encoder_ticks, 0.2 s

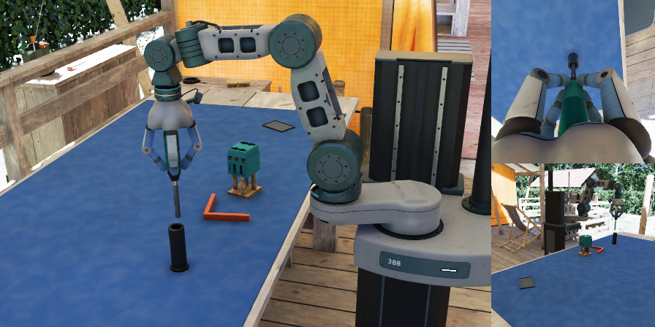R joints 70 18 12 92 0 76 -113, 130 -530 279, 0 0 -100, 91 42 0, 28, tips 0 -20 156, 22 0 156, 0 27 157, -24 0 157. Torso joints 572. Base. Camera 1285 25 823, -87 -29 -40, -30 95 -3
2844,2252,2181,3096,2053,2915,761,28,0,-20,156,22,0,156,0,27,157,-24,0,157,572,0,0,2048

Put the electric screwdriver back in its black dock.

2836,2250,2185,3095,2045,2911,777,13,0,5,140,-18,0,129,0,-15,129,16,0,129,572,0,0,2048
